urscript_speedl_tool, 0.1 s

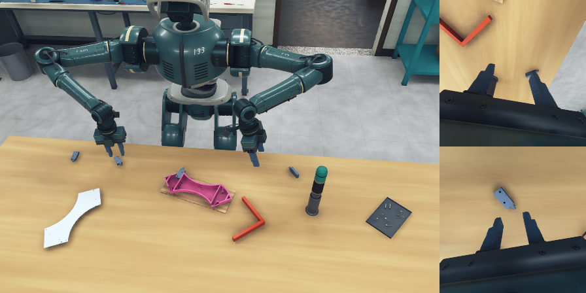R -456 1047 998, 1 100 -2, 100 -1 8, 37. L 103 950 872, 25 97 -7, 30 -1 95, 63. Base. Camera 1123, -3 72 70, 100 4 0

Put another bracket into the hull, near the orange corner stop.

speedl(in_tool([0.008, -0.009, 0.032, -0.03, 0.00, -1.13]), a=5) # right
rq_move(169) # right
speedl(in_tool([0.000, 0.000, 0.000, 0.00, 0.00, 0.00]), a=5) # left
rq_move(108) # left
set_base([0.000, 0.000, 0.00])
